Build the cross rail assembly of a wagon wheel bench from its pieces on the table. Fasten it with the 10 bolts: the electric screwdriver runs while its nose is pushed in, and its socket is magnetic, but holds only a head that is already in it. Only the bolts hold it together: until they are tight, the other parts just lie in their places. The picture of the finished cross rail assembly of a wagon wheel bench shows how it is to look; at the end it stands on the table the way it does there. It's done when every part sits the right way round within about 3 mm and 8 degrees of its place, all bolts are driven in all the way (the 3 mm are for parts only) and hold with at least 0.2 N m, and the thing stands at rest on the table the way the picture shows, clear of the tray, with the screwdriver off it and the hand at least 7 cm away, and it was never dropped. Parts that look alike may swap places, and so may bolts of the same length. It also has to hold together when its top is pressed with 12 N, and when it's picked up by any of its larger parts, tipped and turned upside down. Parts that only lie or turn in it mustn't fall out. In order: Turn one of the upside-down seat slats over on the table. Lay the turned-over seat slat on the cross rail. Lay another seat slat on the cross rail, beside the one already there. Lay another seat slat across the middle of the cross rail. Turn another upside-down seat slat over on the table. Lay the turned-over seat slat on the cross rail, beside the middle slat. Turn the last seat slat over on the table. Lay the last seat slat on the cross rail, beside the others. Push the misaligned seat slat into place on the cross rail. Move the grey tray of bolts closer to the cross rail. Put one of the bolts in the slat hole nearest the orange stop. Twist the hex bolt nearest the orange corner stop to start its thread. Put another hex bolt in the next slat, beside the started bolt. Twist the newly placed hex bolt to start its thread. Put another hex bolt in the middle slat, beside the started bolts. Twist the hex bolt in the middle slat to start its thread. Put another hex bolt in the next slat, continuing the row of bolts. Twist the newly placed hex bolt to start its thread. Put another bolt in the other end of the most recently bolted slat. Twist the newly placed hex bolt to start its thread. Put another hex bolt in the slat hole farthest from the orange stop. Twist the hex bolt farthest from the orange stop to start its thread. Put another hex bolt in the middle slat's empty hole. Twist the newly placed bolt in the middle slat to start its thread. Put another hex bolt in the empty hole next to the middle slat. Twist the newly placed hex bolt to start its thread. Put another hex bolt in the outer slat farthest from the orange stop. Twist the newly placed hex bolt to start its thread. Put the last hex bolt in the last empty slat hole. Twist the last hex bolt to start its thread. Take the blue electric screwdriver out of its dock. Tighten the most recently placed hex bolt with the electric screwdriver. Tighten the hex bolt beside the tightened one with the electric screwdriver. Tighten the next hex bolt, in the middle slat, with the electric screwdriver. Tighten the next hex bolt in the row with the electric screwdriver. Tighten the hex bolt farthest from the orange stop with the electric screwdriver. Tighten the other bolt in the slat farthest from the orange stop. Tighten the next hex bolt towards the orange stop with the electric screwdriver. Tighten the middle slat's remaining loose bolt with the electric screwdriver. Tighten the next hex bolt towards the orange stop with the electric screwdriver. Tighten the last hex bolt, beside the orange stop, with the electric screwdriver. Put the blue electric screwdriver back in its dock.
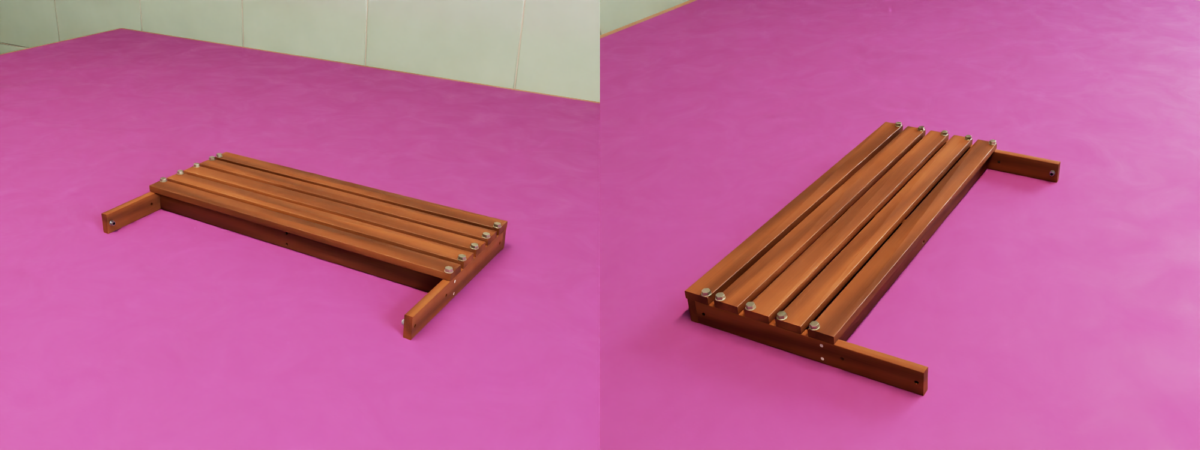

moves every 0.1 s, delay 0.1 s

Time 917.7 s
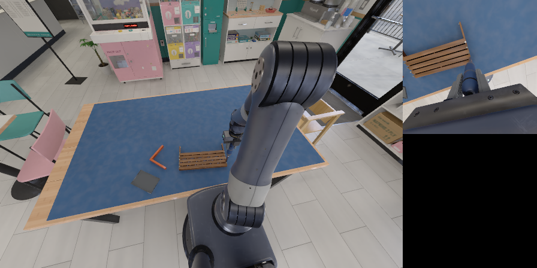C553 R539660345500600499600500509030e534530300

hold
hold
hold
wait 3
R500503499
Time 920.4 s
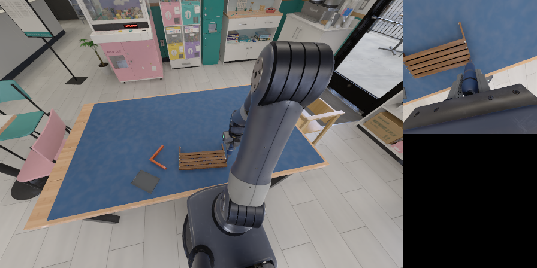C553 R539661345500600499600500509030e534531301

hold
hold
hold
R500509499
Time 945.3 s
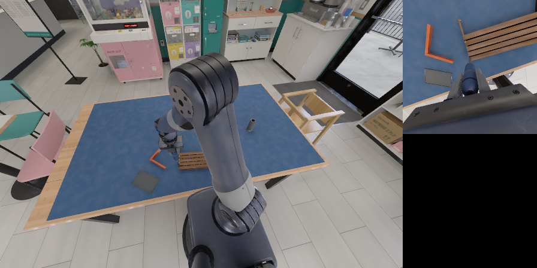C553 R463660336500600500600500509030e500535298

hold
hold
hold
hold
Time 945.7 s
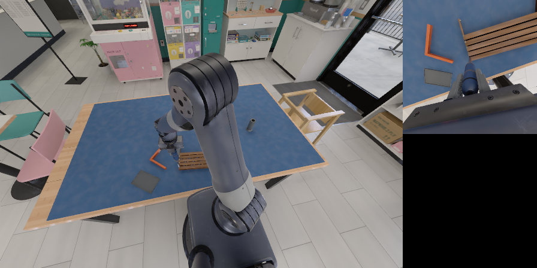C553 R463660336500600500600500509030e500535298

hold
hold
hold
hold
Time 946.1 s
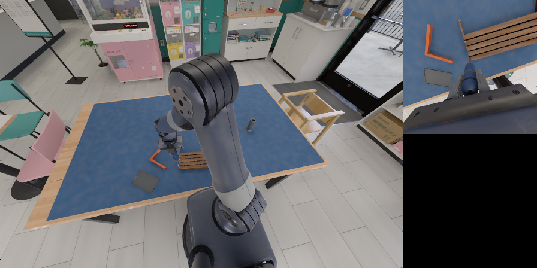C553 R463660336500600500600500509030e500535298

hold
hold
hold
hold
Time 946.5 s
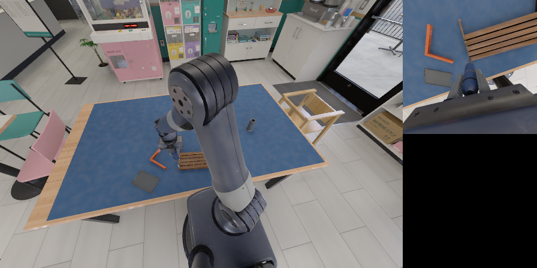C553 R463660336500600500600500509030e500535298

hold
hold
R501503500
R501504500
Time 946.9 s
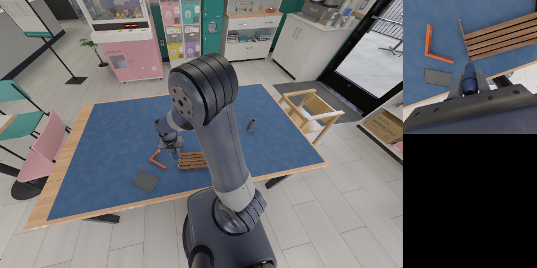C553 R463660336500600500600500509030e499535299

hold
R501504499
hold
R501504499
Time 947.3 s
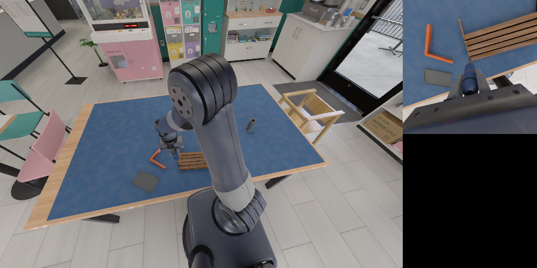C553 R463661336500600500600500509030e499535299

R501504500
R501505500
hold
R501506499
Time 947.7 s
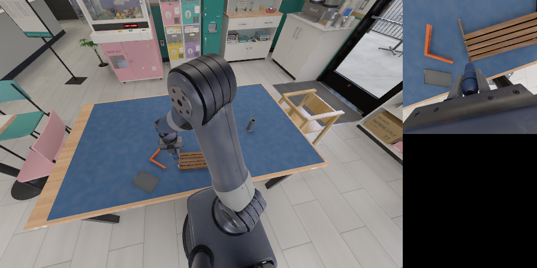C553 R463661336500600500600500509030e499535299

hold
R501507499
hold
R501508500
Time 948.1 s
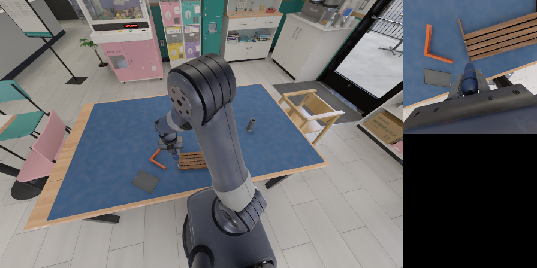C553 R463661336500600500600500509030e499535299

hold
R501509499
R501509499
R501510499
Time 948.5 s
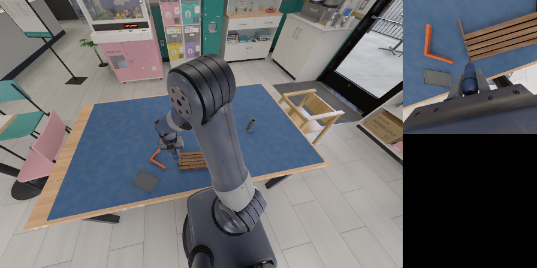C553 R463661336501600500600499509030e499536299

R501511500
hold
hold
R501512499
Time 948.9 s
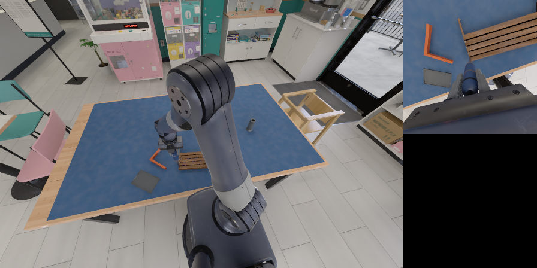C553 R463661337501600500600499509030e498536300

hold
R501513499
hold
R501514499
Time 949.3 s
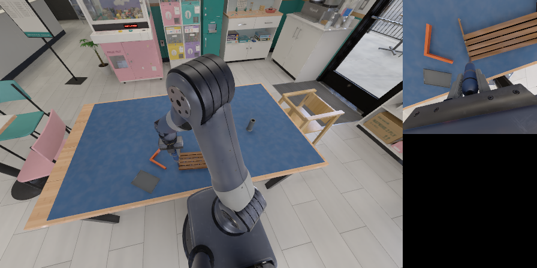C553 R463662337501600500600499509030e498536300

hold
R501515499
hold
hold
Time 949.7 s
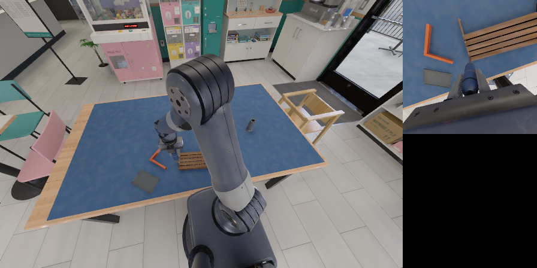C553 R463662337501600500600499510030e498536300

hold
hold
hold
hold
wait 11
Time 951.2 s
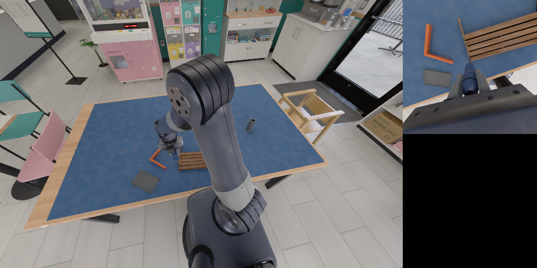C553 R463662337501600500600499509030e498536300

hold
hold
hold
hold
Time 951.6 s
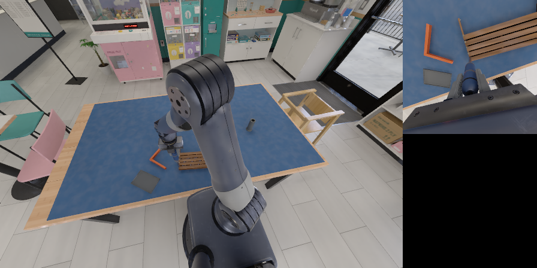C553 R463662337501600500600499509030e498536300

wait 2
R501511500
R501502500
R499497499500500499500
R495498498500500497500
R491501498500500493500
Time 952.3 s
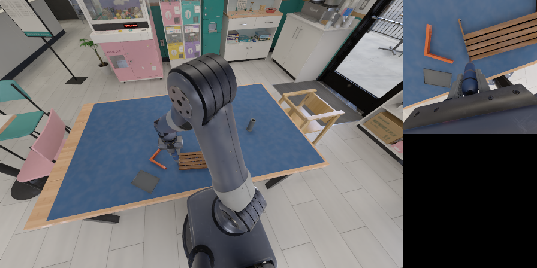C554 R458659335502600500600498509030e493534297

R485501498500500490500
R481503498501500488500
R479504498502500486500
R479505498502500486500
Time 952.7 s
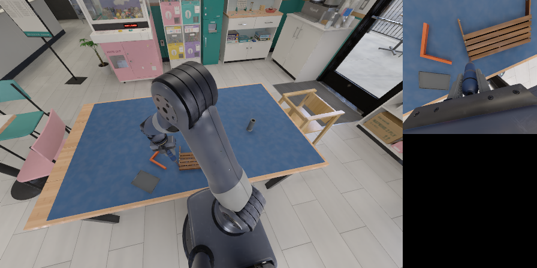C553 R455661335521598501597479509030e486542300

R481505498501500488500
R484504498501500490500
R488502498501500492500
R495498499
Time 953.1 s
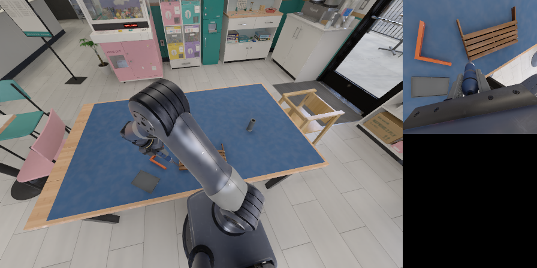C553 R447663335539592503592461508030e475550301

R503493499500500502500
R509490501499500506500
R513488505499500508500
R516489508499500511500
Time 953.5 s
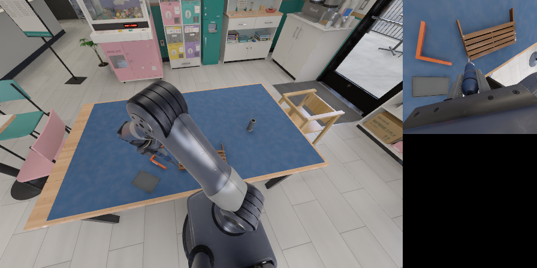C553 R449661335535594502593465508030e481546300

R521491510499500514500
R524493511499500516500
R523494510499500515500
R520495509499500513500
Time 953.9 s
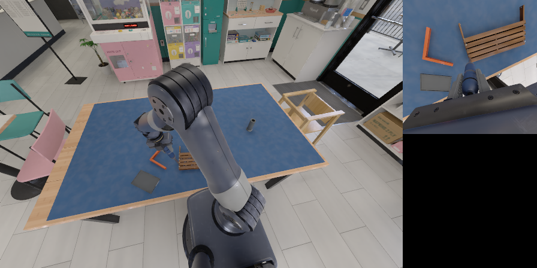C553 R458658340513599501599487509030e495537300

R514497507499500510500
R509499504500500506500
R505501501
R502501499
